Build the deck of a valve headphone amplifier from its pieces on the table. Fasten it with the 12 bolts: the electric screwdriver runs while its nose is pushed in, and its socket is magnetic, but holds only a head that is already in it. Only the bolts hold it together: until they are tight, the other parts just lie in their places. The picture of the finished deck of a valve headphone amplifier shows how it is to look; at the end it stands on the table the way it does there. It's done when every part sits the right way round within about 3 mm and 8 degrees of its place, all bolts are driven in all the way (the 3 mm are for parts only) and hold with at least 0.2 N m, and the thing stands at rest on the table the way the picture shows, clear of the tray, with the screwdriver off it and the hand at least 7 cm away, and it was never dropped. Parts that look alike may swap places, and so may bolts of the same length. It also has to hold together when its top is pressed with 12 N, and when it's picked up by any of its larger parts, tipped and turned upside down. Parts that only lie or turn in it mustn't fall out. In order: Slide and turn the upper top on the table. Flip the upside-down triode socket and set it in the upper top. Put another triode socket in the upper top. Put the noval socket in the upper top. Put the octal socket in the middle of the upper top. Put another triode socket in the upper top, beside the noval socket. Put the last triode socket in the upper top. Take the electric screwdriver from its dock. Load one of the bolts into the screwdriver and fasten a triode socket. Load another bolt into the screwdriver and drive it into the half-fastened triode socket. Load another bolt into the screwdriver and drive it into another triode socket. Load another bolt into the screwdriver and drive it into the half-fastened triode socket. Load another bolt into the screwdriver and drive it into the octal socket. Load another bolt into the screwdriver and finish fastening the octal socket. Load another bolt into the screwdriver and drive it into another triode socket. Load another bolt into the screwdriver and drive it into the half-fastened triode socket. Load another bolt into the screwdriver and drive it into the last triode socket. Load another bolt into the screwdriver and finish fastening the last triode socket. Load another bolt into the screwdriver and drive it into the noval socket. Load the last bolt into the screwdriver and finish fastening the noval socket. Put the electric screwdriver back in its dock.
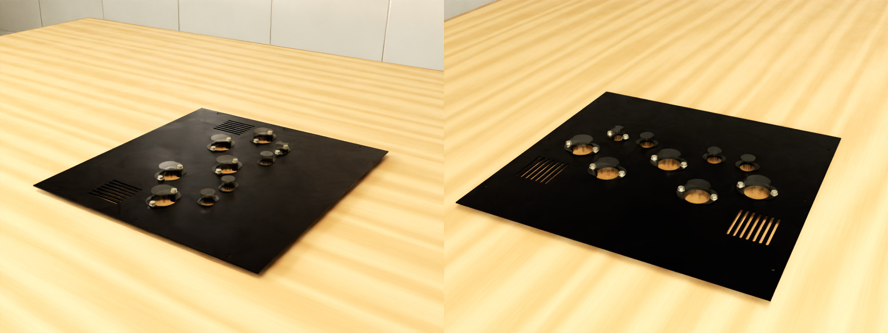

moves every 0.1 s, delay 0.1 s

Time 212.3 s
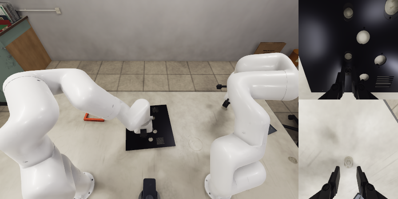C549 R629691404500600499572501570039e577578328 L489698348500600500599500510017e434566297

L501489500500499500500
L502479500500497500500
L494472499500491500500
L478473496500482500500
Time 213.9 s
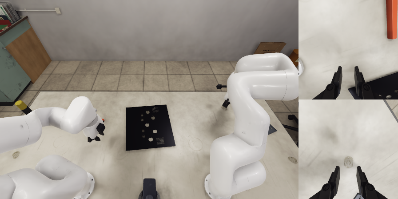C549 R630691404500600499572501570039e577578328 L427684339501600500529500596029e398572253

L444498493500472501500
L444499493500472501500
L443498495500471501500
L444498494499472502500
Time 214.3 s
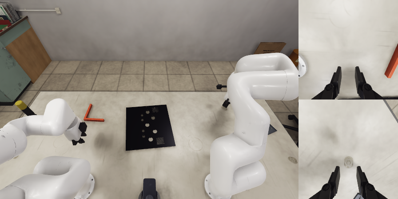C549 R630691404500600499572501570039e577578328 L404684336501600500490500599032e407576241

L442497493499472502500
L441499491500472501500
L440498492500472501503
L440498492500472501500
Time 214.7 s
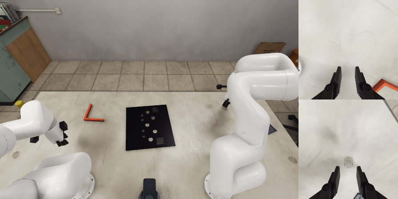C549 R629691404500600499572501570039e577578328 L381684333501600500452500588032e416573246

L440498493500471502504
L442500492500472501500
L441499493500472501500
L441499492500472501500
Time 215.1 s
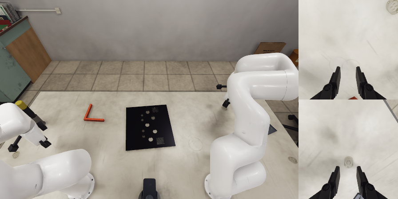C549 R629691404500600499572501570039e577578328 L358683330501600500421500562036e415567259

L441498491499471501500
L444498490500472501500
L444497490500472501505
L443498490500472501500
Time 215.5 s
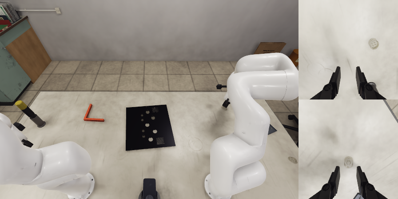C549 R629691404500600499572501570039e577578328 L334683326501600500403500526036e409563276

L449502493500474501503
L459510493500475501500
L474518494500481500500
L488521497500490500500
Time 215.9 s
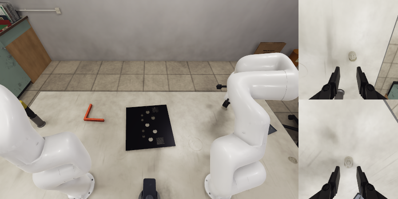C549 R629691404500600499572501570039e577578328 L315685323500600500401500489039e401565296

L497518499
hold
hold
hold
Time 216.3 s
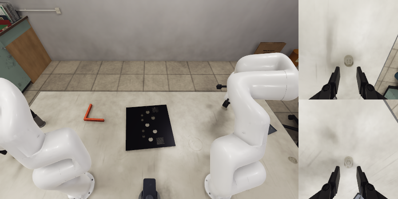C549 R629691404500600499572501570039e577578328 L313690322501600500401501484039e397568304

hold
hold
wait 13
R501504500
R502512499e498506507
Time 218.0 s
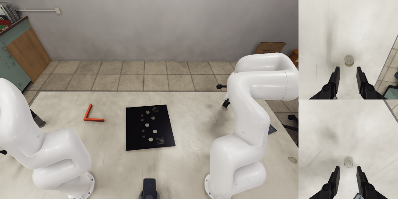C549 R630691404500600499572501570039e577578328 L314690322500600500401500484039e397568303

R503518498
R502517499
R501512500
R500510500
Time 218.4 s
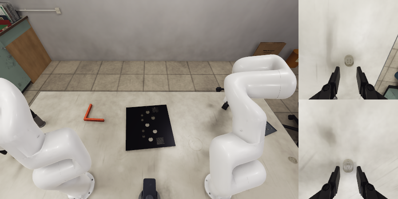C549 R631697403500600499572501570039e577581331 L314690322500600500401500484039e397568303

R500509499
hold
hold
hold
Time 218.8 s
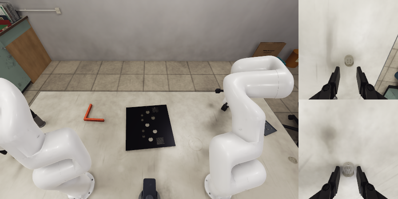C549 R630700403500600499572501570039e577582333 L314690322500600500401500484039e397568303

R500499500501500500475
hold
hold
hold
hold
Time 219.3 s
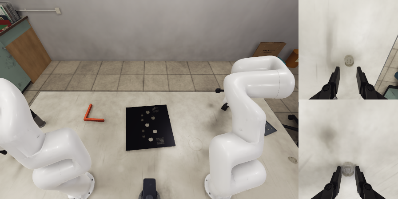C549 R630700403500600500572500570028e577582332 L314690322500600500401500484039e397568303

hold
hold
hold
hold
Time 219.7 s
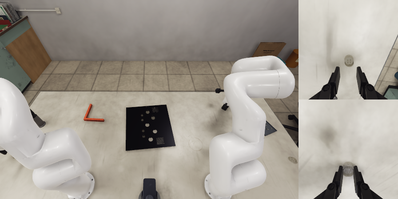C549 R630700403500600500572500570025e577582332 L314690322500600500401500484039e397568303

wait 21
R500499500
R500491500
R499480499500498500500
R492472499500491499500
R480472496499483499500
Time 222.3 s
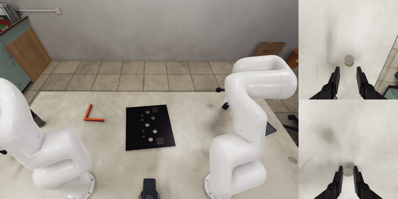C549 R630696403500600500571500570024e577580330 L314690322500600500401500484039e397568303

R464482494499477499500
R454491491500475498500
R447497487499474498500
R446496486499474498500e493486472
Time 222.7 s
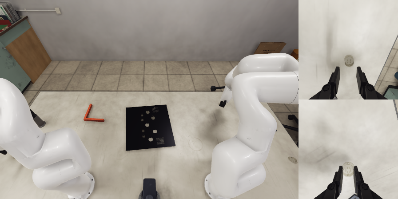C549 R618688400502600500548499588024e575573320 L314690322500600500401500484039e397568303

R447497485499474499500
R446499485499474499500 L500501500
R447498486499474498500
R445498486499473498500
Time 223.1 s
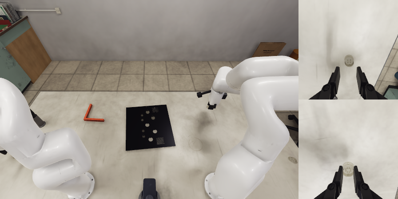C549 R596687395504600500513499599024e574568309 L314690322500600500401500484039e397568303

R445499486498473499500
R447500486498474499500
R446500486498474499500
R448499487498474498500
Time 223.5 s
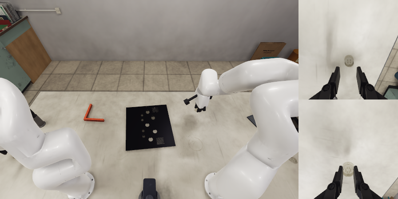C549 R574686389506600500475501597024e574566302 L314690322500600500401500484039e397568303

R447499486498474499500
R444500485498474499500
R444500484498473499500
R446499486498474498500
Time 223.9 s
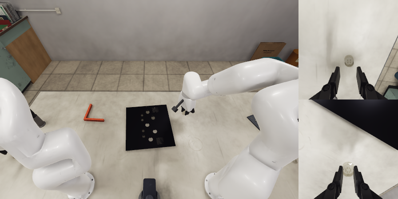C549 R552686383508600500441504581024e572565300 L314690322500600500401500484039e397568303

R448500487498475498500
R445502486497474498500
R448502488497474499500
R447499488497474499500e479506503
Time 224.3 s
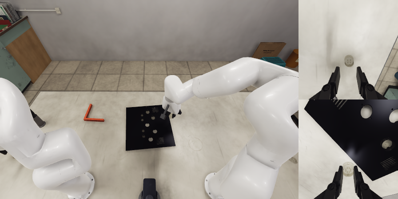C549 R530687377511599501416509554024e566566301 L314690322500600500401500484039e397568303

R446499487497474499500
R447499487498474498500
R451502488498475498500
R453505487497476498500
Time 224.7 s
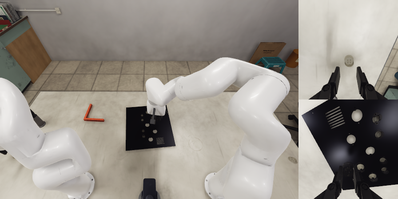C549 R508686372513599501403512520024e558569302 L314690322500600500401500484039e397568303

R471513493497482499500
R485520497498487500500
R497523500
R498518500
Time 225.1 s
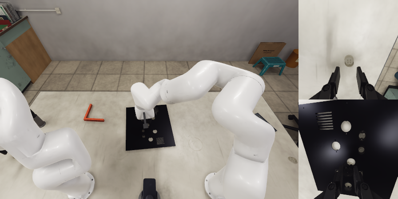C549 R495691369515599501401515491024e550573305 L314690322500600500401500484039e397568303

R499510501
R501505501500500500500
R500500501
hold
